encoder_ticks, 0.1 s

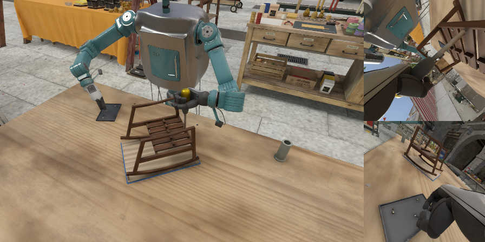R joints 57 48 -54 100 83 -59 -18, 506 -159 33, -12 14 -98, 54 84 5, 1, tips 17 35 106, 19 58 108, 6 44 74. L joints 45 35 9 82 116 -92 -149, 574 286 258, 76 -64 -4, 64 76 1, 0, tips 36 -63 103, 20 -36 70, 5 -35 69. Torso joints 217. Base. Camera 1086 590 678, -68 -34 -65, -46 89 1
2694,2591,1436,3184,2994,1382,1842,1,17,35,106,19,58,108,6,44,74,2556,2449,2147,2981,3368,1004,357,0,36,-63,103,20,-36,70,5,-35,69,217,0,0,2048

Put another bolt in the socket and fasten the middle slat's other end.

2694,2591,1436,3184,2994,1382,1842,1,18,36,106,19,58,108,6,43,74,2556,2450,2146,2980,3367,1004,358,0,34,-65,102,21,-46,55,6,-47,58,217,0,0,2048
